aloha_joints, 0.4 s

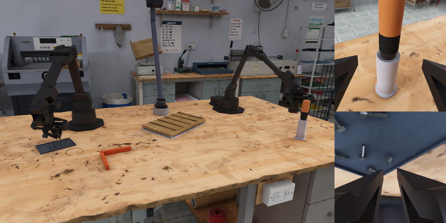R joints -27 17 114 -2 85 -3, 281 -591 795, -54 24 -81, -40 -91 0, 14. L joints -31 19 110 88 60 57, 548 558 897, 77 -54 -34, -58 -82 1, 63. Camera 1417 -471 1230, -90 33 -29, 34 94 1
[-0.542, 0.324, 1.919, 1.533, 1.040, 0.987, 0.95, -0.475, 0.301, 1.988, -0.032, 1.481, -0.046, 0.21]

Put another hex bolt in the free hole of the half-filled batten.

[-0.542, 0.324, 1.919, 1.533, 1.040, 0.987, 0.95, -0.472, 0.333, 2.002, -0.037, 1.430, -0.046, 0.21]
